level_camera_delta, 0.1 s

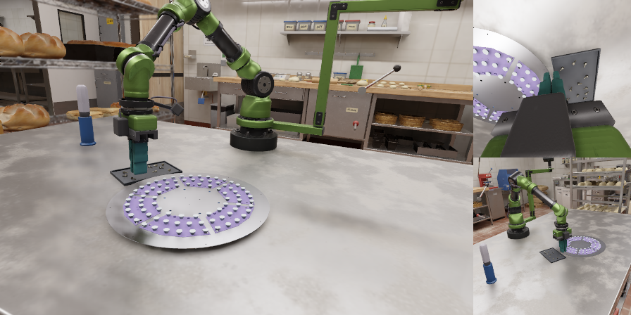R -210 224 594, -2 100 -3, -65 1 76, 6. Camera 263, 2 30 95, 100 -5 0

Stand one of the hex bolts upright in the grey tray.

R502508498502494497501
